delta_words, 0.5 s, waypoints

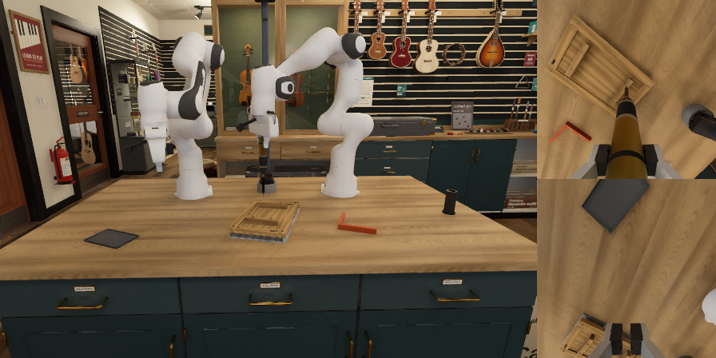R -381 234 1029, 0 100 0, -36 0 93, 7. L -22 175 1162, -1 100 0, -42 0 91, 31. Camera 463, 0 26 97, 100 1 0

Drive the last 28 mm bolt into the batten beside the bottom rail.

R right 0 open 1 L right 4 down 7 away 2 tipaway 0 close 31
